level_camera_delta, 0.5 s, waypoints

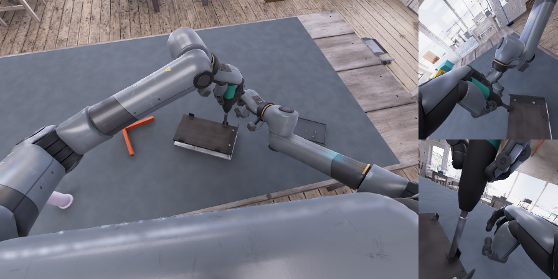R 95 606 450, -43 86 27, -25 -40 88, 4, tips 17 32 107, 25 61 109, 6 44 75, -13 40 66. L 58 479 387, 2 100 -1, -92 1 -38, 25, tips 17 -26 123, 25 -67 124, 6 -68 124, -14 -61 121. Base. Camera 691, 0 89 46, 100 0 0

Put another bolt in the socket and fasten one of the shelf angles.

R499451466467520548524t500484501i501517500m500500500r500500500 L500499499500500500486t506461483i498525490m499514495r500500500 B500500500
